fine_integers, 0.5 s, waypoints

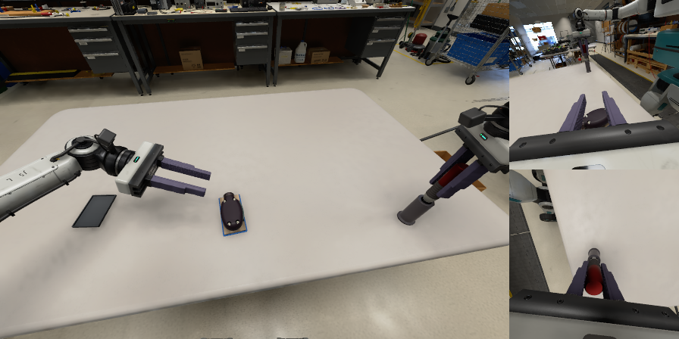R 442 -465 157, 0 0 -100, 98 -18 0, 30. L 447 125 168, -8 -95 -31, -100 9 0, 40. Base. Head 0 47. Camera 150 0 537, 68 0 -73, 0 -100 0
44223,-46472,15657,-24125,-20074,20,2962,44660,12541,16782,13628,-14856,9885,4000,0,0,0,-21,8236

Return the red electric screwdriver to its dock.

44194,-46491,14363,-24142,-20078,-3,0,44657,12565,16787,13627,-14855,9890,4000,-2,1,-2,-13,8236
